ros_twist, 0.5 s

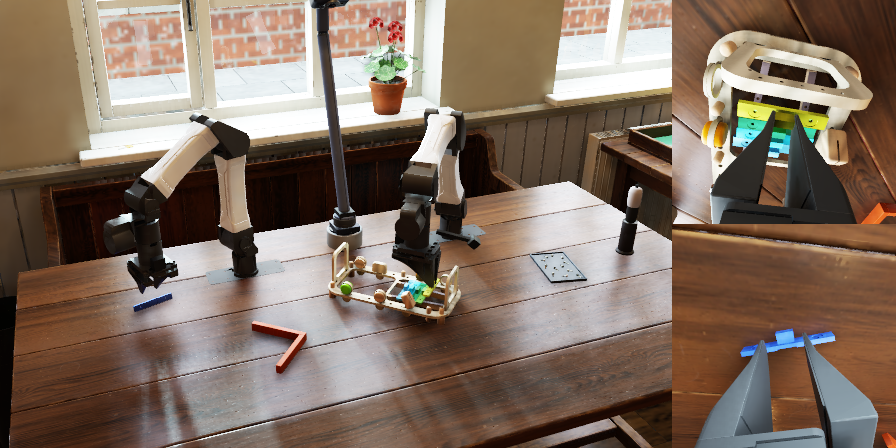R 120 -552 42, 1 1 -100, -30 95 0, 34. L 386 76 73, 0 -1 -100, 70 -71 1, 17. Camera 1708 -642 952, -84 30 -44, 34 94 -1

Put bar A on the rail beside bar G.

right_twist: {linear: {x: -0.001, y: 0.000, z: -0.028}, angular: {x: 0.01, y: 0.01, z: 0.00}}
right_gripper: {position: 0.034}
left_twist: {linear: {x: -0.001, y: -0.001, z: -0.024}, angular: {x: 0.00, y: 0.01, z: 0.00}}
left_gripper: {position: 0.015}
